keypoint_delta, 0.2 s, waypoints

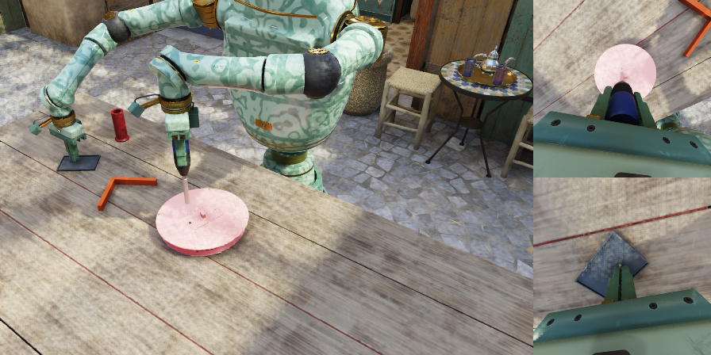R -588 818 1201, 0 100 0, -84 0 55, 2. L -186 593 882, 0 100 -1, -15 1 99, 37. Base. Camera 836, 1 60 80, 100 -1 0

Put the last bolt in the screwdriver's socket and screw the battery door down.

R503474500496500501504500496 L500499500506500464495500536
